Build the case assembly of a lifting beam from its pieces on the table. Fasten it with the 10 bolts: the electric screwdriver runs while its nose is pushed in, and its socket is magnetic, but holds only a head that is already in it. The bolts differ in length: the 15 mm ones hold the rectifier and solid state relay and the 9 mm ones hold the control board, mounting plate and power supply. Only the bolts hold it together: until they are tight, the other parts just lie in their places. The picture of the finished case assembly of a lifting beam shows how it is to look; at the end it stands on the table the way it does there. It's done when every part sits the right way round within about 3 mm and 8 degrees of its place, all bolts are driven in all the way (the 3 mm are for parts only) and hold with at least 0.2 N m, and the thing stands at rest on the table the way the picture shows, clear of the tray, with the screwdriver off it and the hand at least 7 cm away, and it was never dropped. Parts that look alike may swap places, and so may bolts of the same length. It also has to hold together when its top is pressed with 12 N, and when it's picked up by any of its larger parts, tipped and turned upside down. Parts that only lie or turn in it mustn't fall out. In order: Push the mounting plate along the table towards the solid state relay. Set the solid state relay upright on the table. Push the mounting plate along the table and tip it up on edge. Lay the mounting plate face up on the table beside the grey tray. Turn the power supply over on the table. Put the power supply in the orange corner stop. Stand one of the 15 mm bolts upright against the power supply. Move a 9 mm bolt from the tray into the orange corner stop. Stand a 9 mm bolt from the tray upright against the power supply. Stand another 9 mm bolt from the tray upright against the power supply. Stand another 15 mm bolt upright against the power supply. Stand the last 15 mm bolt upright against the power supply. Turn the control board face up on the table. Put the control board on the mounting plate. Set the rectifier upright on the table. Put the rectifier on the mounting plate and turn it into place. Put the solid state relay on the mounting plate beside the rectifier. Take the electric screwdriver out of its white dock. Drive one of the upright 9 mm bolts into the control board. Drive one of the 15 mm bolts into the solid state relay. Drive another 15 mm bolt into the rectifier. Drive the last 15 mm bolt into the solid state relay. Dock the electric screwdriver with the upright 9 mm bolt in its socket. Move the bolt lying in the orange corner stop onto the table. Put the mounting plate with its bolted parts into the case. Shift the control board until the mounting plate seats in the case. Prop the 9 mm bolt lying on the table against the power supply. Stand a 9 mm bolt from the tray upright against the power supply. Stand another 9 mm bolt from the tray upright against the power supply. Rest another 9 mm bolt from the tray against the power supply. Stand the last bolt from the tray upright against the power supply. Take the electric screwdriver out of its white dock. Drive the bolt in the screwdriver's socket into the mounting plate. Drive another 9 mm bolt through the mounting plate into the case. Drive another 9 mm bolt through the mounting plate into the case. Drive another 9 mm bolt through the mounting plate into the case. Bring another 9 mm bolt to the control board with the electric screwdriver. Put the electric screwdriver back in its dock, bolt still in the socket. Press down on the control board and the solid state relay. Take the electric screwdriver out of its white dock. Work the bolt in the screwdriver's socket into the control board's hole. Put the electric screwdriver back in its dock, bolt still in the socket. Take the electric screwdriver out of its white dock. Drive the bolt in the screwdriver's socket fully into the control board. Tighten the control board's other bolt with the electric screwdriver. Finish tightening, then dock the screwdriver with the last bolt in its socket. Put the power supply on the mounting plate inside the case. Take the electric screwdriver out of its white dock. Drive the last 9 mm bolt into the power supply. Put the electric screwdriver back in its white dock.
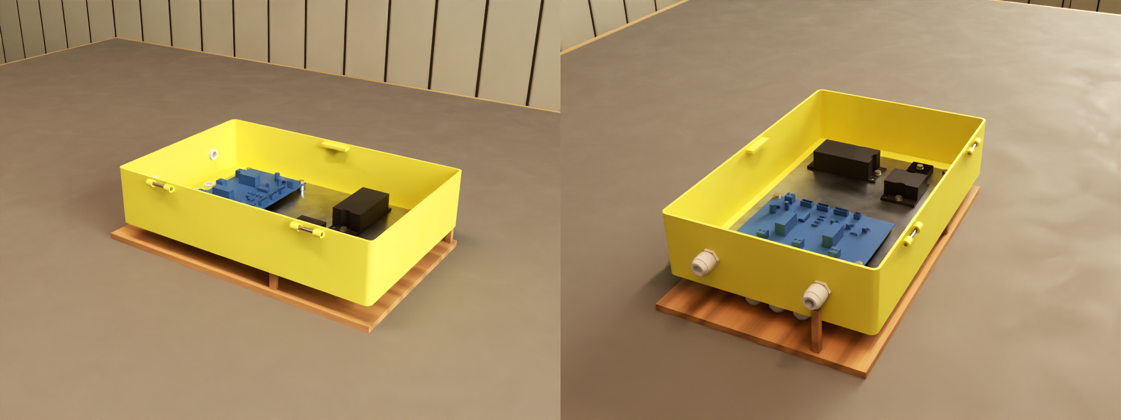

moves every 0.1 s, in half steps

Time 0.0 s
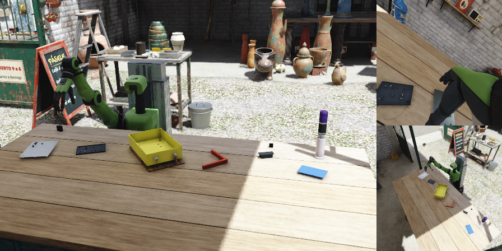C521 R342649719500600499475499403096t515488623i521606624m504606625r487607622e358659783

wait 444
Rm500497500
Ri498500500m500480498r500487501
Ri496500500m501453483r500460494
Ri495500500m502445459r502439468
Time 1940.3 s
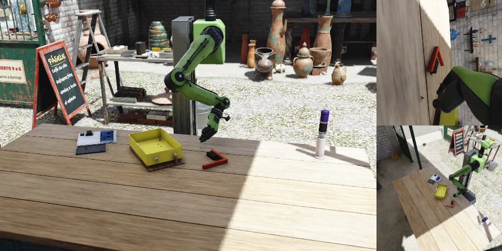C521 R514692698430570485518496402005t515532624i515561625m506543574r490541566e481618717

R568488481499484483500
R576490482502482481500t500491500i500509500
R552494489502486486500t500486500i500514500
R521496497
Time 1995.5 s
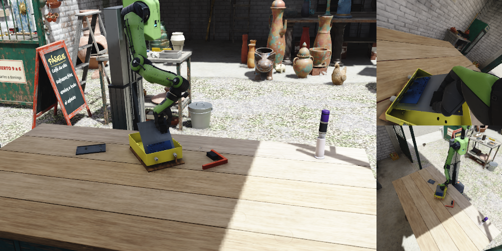C521 R466667679502600493405499467015t514525624i515565625m507545563r490543556e437605742

R491522528497502504500i508462481
R491522528491500500500
R489522532490500498500
R488526535493502499500
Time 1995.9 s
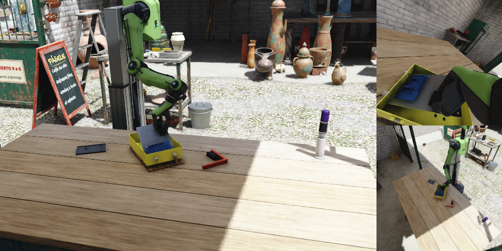C521 R463672684502599488406498467015t516525624i515565625m507545563r490543556e431610746

R489528534
R490530531
R490530531501500502500
R490532531504500503500
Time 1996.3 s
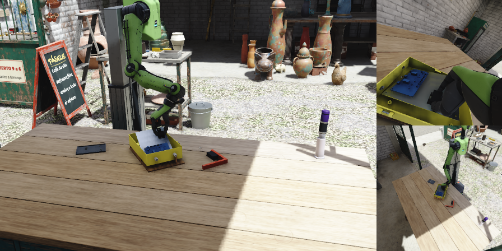C521 R461678691502599488405499468015t517525624i515565625m507545563r490543556e427613750

R490534529506500504500
R490536525509500505500t504538483
R492534521509500505500
R494530516509500505500
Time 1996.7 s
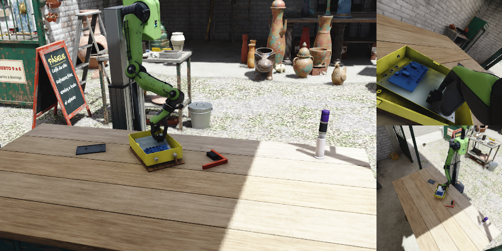C521 R459685695501600493405499467015t517525624i515565625m507545563r490543556e428615753

R496520511506502504500
R500512504506502504500
R502510504506500504500
R500508504
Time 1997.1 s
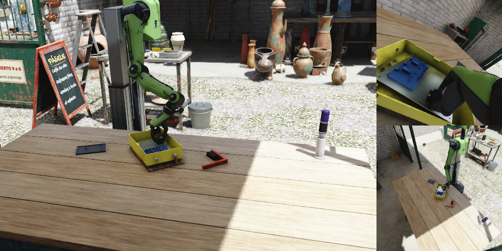C521 R458690697499600499405498468015t517525624i515565625m507545563r490543556e431615753

hold
R501500502
Rt504538483
hold
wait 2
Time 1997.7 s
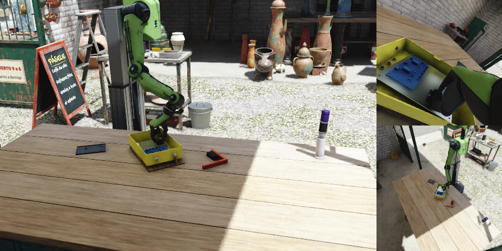C521 R458690697499600499405499468015t517525624i515565625m507545563r490543556e431615753

R501500502501500502500
R501502502t503538483
R501504502
hold
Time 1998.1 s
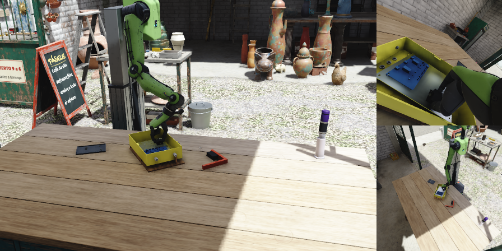C521 R458691697499600500405499467015t516525624i515565625m507545563r490543556e432615753

hold
hold
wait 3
R501502502500500500500t502528491i505472489
Rt500509498i501491498
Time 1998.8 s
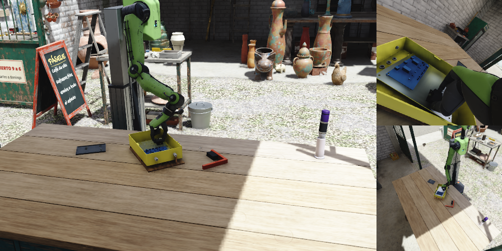C521 R458691697499600499405499467015t517525624i516565625m507545563r490543556e432615753

Rt500499500i500501500
Rt500498500i499502500
Rt500497500i500503500
Rt500496500i500504500m500500501
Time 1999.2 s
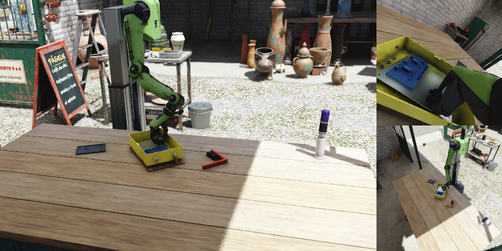C521 R458691697499600500405499467020t517522624i515569625m507545563r490543556e432615753

R502500499t499498500i500504500m500499505r500498505
Rt499500500i500502500m500499506r500497506
Rt499501500m500500506r500498508
Rt499502500m500500506
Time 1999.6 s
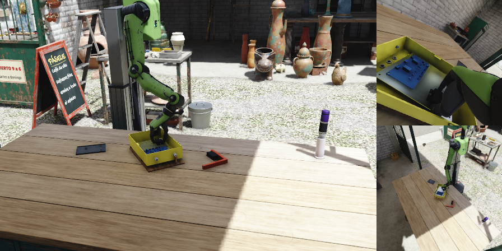C521 R458691697499600500405499467022t516521624i515572626m507544569r490540563e432615753

Rm500500505r500500504
Rm500500502
Rm499500502
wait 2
R500496500
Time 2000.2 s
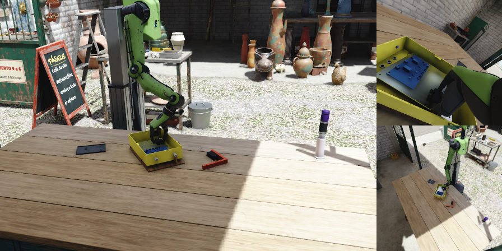C521 R458691697499600500405499467021t515522624i515572626m506543574r490540566e432615753

R500494500
R497490499
R497486499499500503500
R497480499
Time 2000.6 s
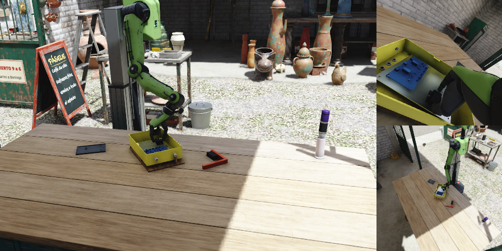C521 R458689697498600499405498467021t515522624i515572626m506543574r490540566e431615753

R498476501497500504500
R498476501
R500476500
R500484500498502501500
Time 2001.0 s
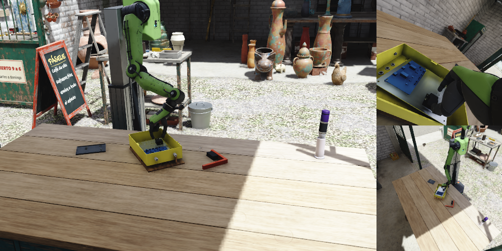C521 R457684697496600498406496467021t515522624i515572626m506543574r490540566e429615752

hold
R500500500500500500500
R500500500
hold
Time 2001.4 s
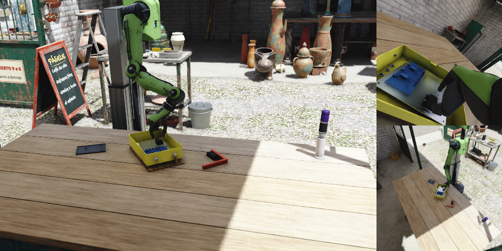C521 R457683697496600497405496468021t515522624i515572626m506543574r490540566e429615752

hold
hold
hold
hold
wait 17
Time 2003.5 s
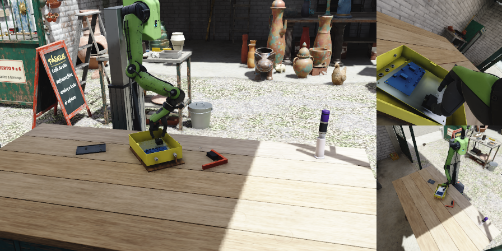C521 R457683697496600497405496468021t515522624i515572626m506543574r490540566e429615752

hold
hold
hold
hold
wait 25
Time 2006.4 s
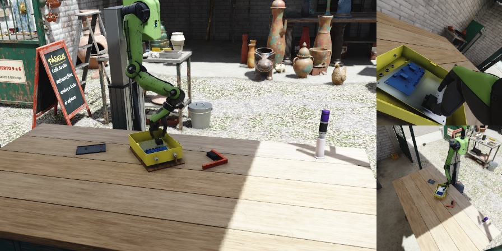C521 R457683697496600497405496468021t515522624i515572626m506543574r490540566e428615752

hold
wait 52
R501492502
R501484502499500503500
R500470500
